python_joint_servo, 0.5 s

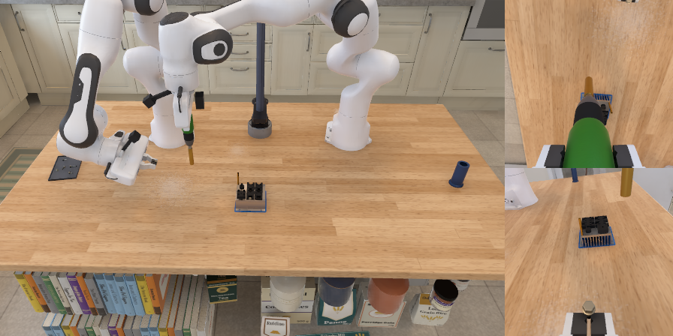R joints 8 17 -32 146 66 89 21, 416 -337 142, -1 95 -30, 99 -2 -10, 3. L joints 30 30 31 82 -16 73 -22, 468 -201 329, 0 0 -100, -100 -9 0, 35. Camera 1416 6 894, -79 -2 -61, -2 100 0
right.servo_j([0.139, 0.302, -0.555, 2.540, 1.149, 1.550, 0.360])
right.gripper.move(0.003)
left.servo_j([0.522, 0.520, 0.549, 1.426, -0.277, 1.272, -0.391])
left.gripper.move(0.035)

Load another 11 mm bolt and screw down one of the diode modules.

right.servo_j([0.278, 0.295, -0.432, 2.514, 1.401, 1.506, 0.347])
right.gripper.move(0.000)
left.servo_j([0.523, 0.520, 0.549, 1.425, -0.277, 1.273, -0.391])
left.gripper.move(0.000)
